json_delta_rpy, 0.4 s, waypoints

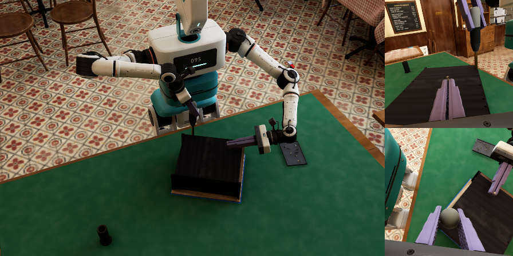R 306 -71 1035, 0 41 -91, 100 1 0, 34. L 457 34 926, -33 -92 -20, -94 33 0, 2. Base. Camera 1446 -502 2160, -66 24 -71, 36 93 -2

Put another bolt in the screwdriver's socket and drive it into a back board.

{"right": {"position": {"x": 0.4, "y": -0.2, "z": -1.7}, "rotation": {"roll": 0.2, "pitch": -0.1, "yaw": 0.0}, "grip": 0.01}, "left": {"position": {"x": 0.1, "y": 0.9, "z": -0.5}, "rotation": {"roll": 0.3, "pitch": 0.0, "yaw": 0.1}, "grip": 0.00}, "base": {"forward": 0.1, "left": 0.0, "turn_left": 0.0}}
